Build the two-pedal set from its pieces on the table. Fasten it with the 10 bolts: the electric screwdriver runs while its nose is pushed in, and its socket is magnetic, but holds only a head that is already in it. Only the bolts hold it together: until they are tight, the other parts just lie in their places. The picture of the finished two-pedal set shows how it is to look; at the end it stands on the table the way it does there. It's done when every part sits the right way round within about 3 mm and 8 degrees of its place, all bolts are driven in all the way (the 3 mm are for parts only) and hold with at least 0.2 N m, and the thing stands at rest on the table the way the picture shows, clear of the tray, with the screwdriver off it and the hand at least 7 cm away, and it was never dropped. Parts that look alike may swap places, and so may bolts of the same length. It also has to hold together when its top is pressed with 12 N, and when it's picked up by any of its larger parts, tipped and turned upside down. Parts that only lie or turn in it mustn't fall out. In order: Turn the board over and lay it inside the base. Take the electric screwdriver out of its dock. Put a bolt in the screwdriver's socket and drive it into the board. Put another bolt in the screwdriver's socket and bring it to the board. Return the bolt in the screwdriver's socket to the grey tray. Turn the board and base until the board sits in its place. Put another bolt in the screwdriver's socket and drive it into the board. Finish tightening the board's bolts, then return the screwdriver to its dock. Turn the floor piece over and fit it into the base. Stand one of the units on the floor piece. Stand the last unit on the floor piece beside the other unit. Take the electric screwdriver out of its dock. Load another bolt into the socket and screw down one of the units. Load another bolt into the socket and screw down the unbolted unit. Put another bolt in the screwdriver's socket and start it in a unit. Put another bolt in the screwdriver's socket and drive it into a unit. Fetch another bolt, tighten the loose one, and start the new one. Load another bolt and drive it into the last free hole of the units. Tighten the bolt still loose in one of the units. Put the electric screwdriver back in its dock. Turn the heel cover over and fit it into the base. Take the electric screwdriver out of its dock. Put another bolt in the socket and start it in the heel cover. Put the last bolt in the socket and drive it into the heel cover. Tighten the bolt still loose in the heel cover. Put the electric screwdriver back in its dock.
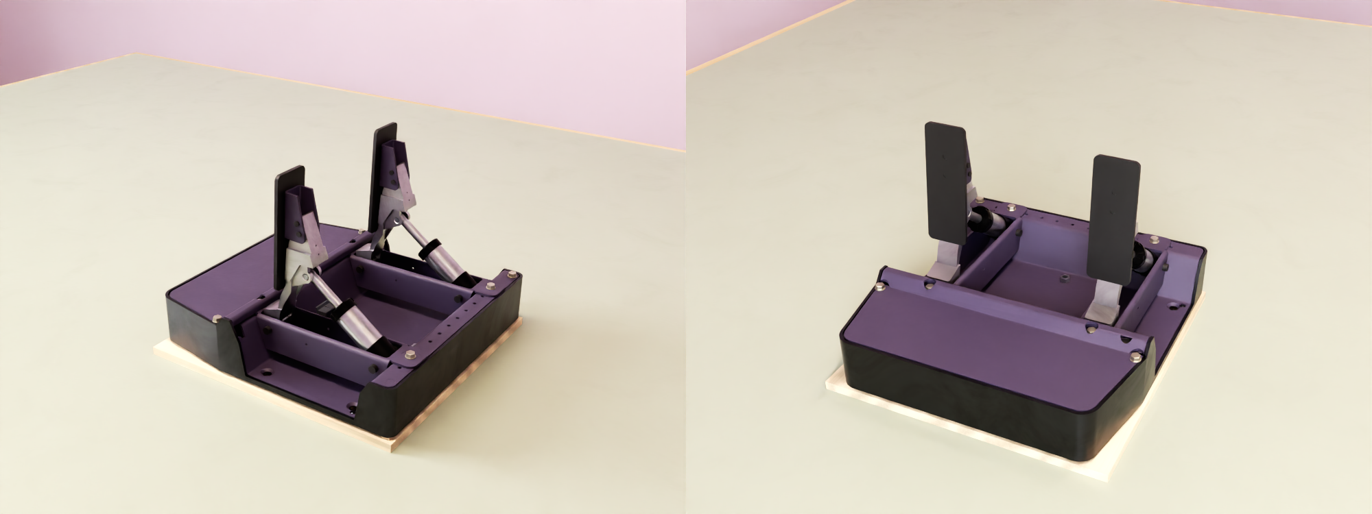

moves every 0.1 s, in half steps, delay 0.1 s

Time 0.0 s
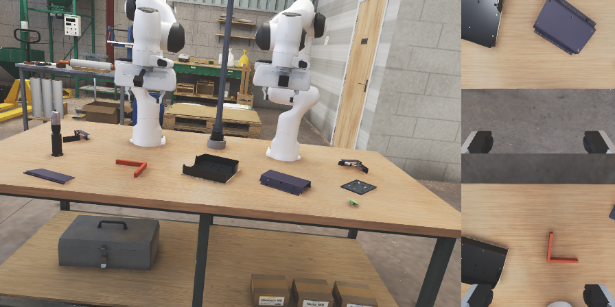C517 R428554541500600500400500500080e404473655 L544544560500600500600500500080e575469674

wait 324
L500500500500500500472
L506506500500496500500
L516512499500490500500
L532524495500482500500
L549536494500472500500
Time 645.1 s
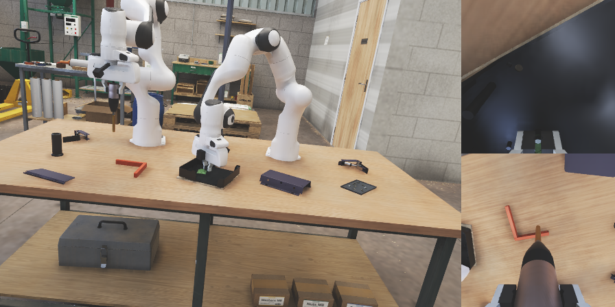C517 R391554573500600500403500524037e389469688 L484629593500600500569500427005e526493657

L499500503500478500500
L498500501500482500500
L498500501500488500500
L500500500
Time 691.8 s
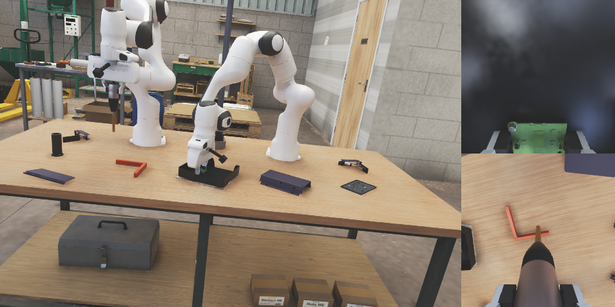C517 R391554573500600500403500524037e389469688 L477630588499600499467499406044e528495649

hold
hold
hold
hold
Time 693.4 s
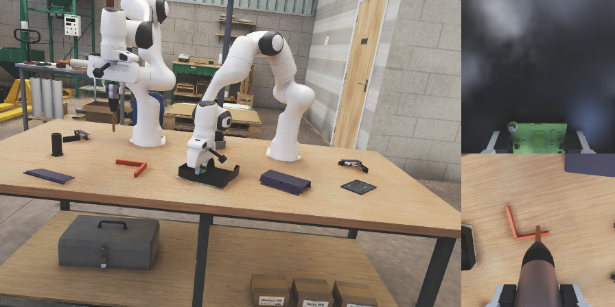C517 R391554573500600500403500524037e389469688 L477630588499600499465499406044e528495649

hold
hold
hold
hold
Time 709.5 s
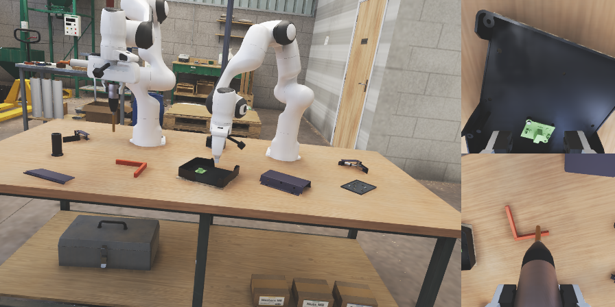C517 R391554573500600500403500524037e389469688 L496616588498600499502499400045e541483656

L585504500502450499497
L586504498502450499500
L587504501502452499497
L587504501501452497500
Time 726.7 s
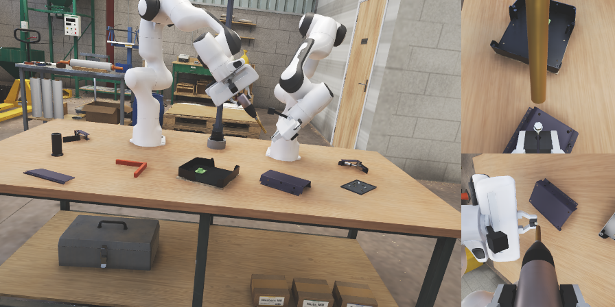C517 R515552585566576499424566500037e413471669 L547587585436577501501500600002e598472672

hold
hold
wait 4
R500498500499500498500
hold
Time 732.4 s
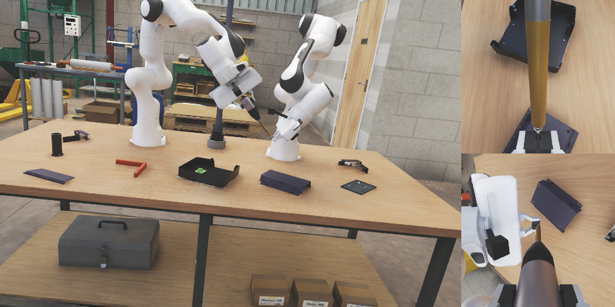C517 R519554585566575499425566500037e416472667 L547587585436577501501500600002e598472672

R500502500
R502502499
hold
R502502499
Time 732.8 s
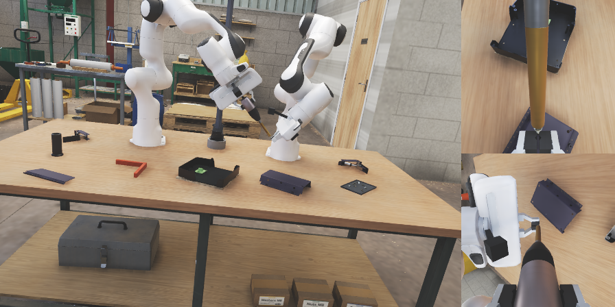C517 R519555585566575499425566500037e416472667 L547587585436577501501500600002e598472672

R503500501
R504502501
R506504500
R506506500
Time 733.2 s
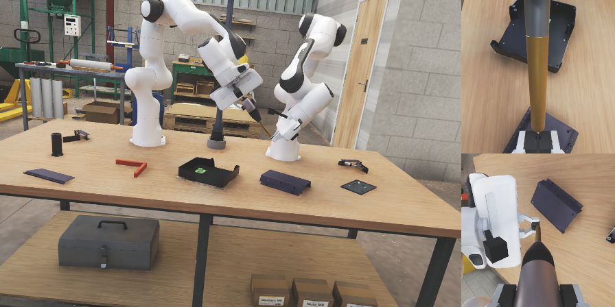C517 R520555585566575499425566500037e417472666 L547587585436577501501500600002e598472672

R506508500
R507510502
R507510502
R507508502
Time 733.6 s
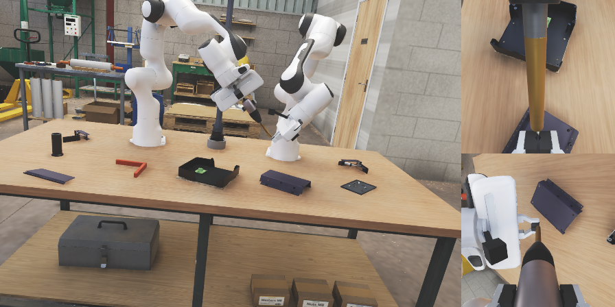C517 R521557585566575499425566500037e418473665 L548588585436577500501500600002e598472671

hold
R505506502
hold
R505506502
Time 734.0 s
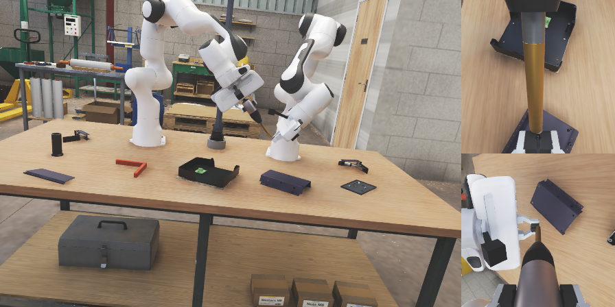C517 R521557584566575499425566500037e418473665 L548588585436577500501500600002e598472671

R507506502
L496494499499500503500
R504504505
R502502506
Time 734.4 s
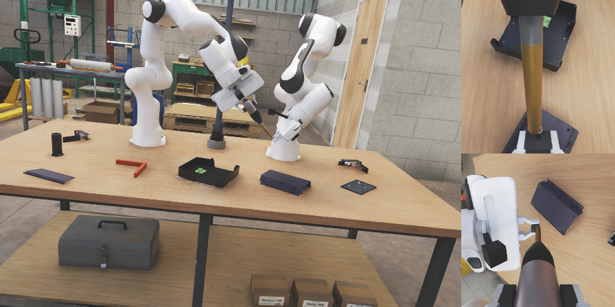C517 R521557584566575498425566500037e418473665 L548588585436577500501500600002e598472671

R501502504
R501502502
R501500502
hold
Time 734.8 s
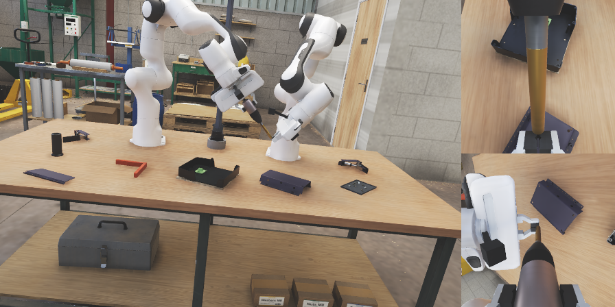C517 R521557585566575499425566500037e418473665 L548588585436577500501500600002e599472672

hold
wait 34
L498500501500500500515
L498500501500500500509
hold
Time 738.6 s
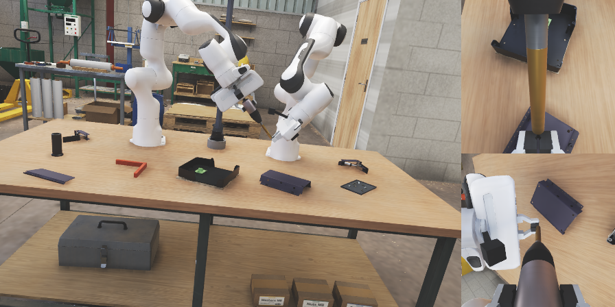C517 R521557585566575499425566500037e418473665 L547587585436577500501500600002e599472672

hold
hold
hold
hold
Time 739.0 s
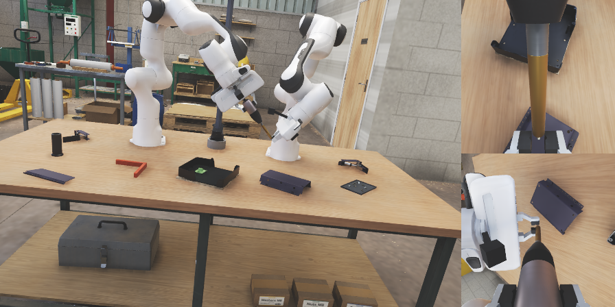C517 R521557585566575499425566500037e418473665 L547587585436577500501500600011e599472672

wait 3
L499502498
R498496501 L502506499
R498494501 L504508501
R494492500
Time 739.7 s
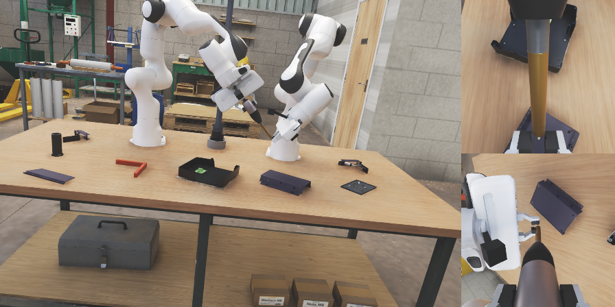C517 R521557585566575498425566500037e418473665 L547588585436577500501500600011e598472671

R489490500 L503504501
R485488499500500500500 L505510502e502502493
R477492500500500506500 L504518505501500502489
R461504499500500513500 L489522512500500506500
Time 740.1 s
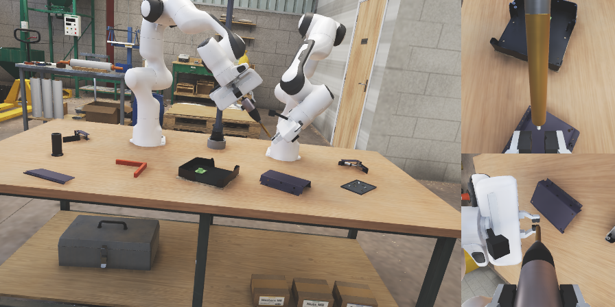C517 R519555585566575499425566500037e416472667 L548590585436577500501500600011e598472670

R447516499500500519500 L469524519499500509500
R430530501500500525500 L444526528500500513500
R422538500500500532500 L427526534501500516500
R420544500502500535500 L419526535500500519500e446500468
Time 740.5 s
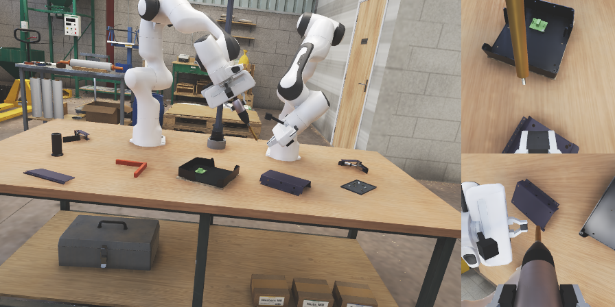C517 R510558585557582499418557500037e412471669 L544594588432573500501501600000e594472666

R425548503502500535500 L421526536502500518500e400496480
R435542501500500530500 L430520529501500516500e330498510
R446536502500500525500 L438514522499500515500
R447536499500500525500 L440516521499500515500
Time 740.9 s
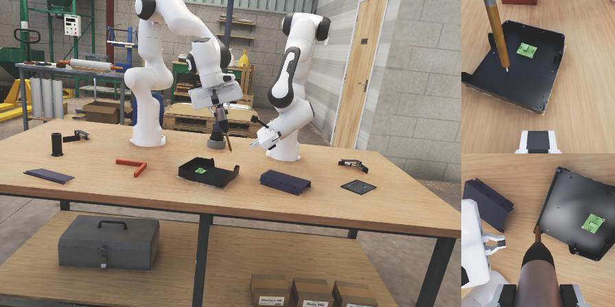C517 R492568585532595499405532500037e410470669 L525600596422563501500500600000e572471662

R438546498502500529500 L433522527500500519500
R431552496500500530500 L423528533501500521500e404534504
R438550498501500527500 L420530536501500521500
R454544501501498521500 L420532536501500521500
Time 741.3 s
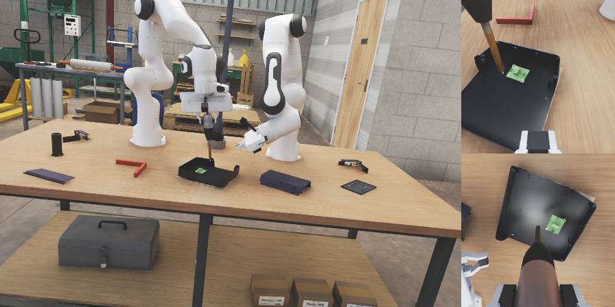C517 R479578584512599499401512501037e410471668 L510605601415553500500500600000e548477665

R473532501501498515500 L418532533501500521500e424544501
R485518501 L419534530502502518500
R496504501499500503500 L426536526501500516500
L438536522500500513500
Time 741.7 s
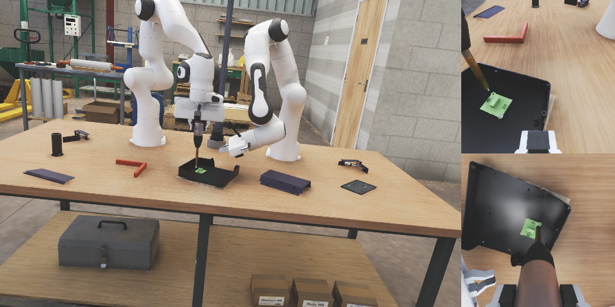C517 R472585585501600499400501500037e411471665 L495611608409542500500501600000e532485665

L453530516501500508500e458536502
L465524510
L479516505
L490510501
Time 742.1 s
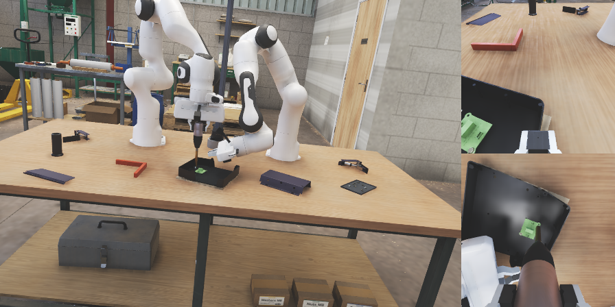C517 R472585585500600499400500500037e411471665 L482618611406535500500500600000e523493665

L496504499
hold
hold
hold
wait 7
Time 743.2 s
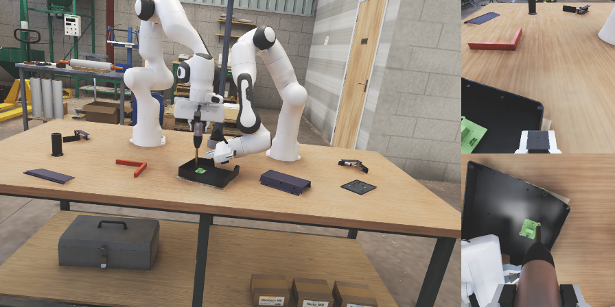C517 R472585585500600499400500500037e411471665 L480619612406534500500500600000e522494665

hold
hold
hold
hold
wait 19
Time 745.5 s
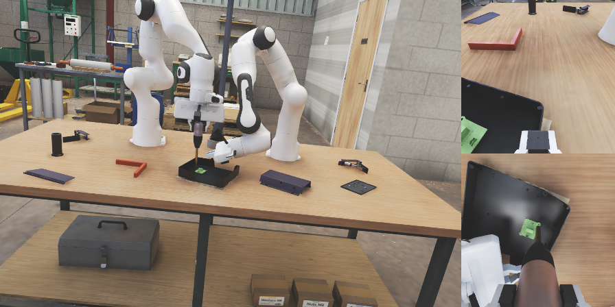C517 R472585585500600499400500500037e411471665 L480619612406534500500500600000e522494665

hold
hold
hold
hold
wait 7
